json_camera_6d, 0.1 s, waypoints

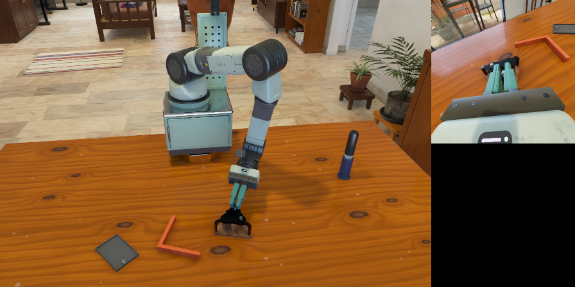R 62 188 1063, -31 80 -52, -94 -19 27, 11. Camera 817, -1 -84 -55
{"arm": {"position": [0.062, 0.188, 1.063], "rotation": [-0.119, -0.572, -0.812, -0.942, -0.194, 0.274], "gripper": 0.011}}

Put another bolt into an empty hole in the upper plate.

{"arm": {"position": [0.063, 0.187, 1.066], "rotation": [-0.092, -0.638, -0.764, -0.941, -0.195, 0.276], "gripper": 0.000}}
